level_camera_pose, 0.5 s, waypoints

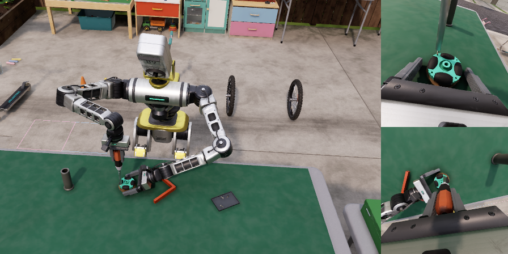R -269 1079 1117, 0 100 0, -100 0 9, 31. L -244 1272 1141, -90 44 -3, -3 0 100, 104. Base. Camera 1286, 3 62 78, 100 -5 0
R433770529500600500400500509031 L439818535410544497497500600104 B500500500

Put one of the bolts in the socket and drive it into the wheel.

R433770529500600500400500509000 L439818535410544497497500600068
